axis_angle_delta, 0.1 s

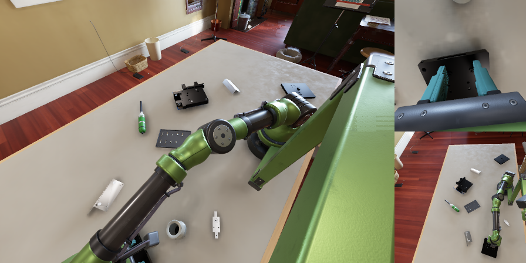R 126 590 40, 1 -2 -100, -98 19 -1, 47. Camera 28 444 537, 38 -45 -81, -76 -65 0

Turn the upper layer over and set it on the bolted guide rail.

position: 1.2 -1.6 2.1; rotation: -0.70 -0.53 0.47 3.7; gripper: 3.7
